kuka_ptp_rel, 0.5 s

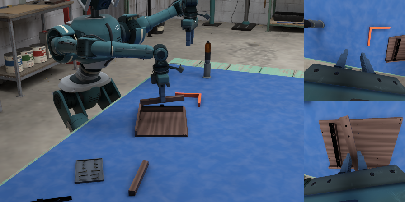R joints 100 12 -103 65 -75 82 -5, 555 -43 102, 0 5 -100, 83 -55 -3, 18. L joints 139 67 -115 110 -66 103 66, 375 329 258, 0 0 -100, 41 -91 0, 38. Torso joints 274. Base. Camera 1747 -1204 747, -68 63 -37, 68 73 -1

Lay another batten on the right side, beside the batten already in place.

R: PTP_REL {A1 -0.71, A2 -0.69, A3 -1.98, A4 -1.62, A5 -0.95, A6 0.08, A7 8.84}
R: GRIP(0.2)
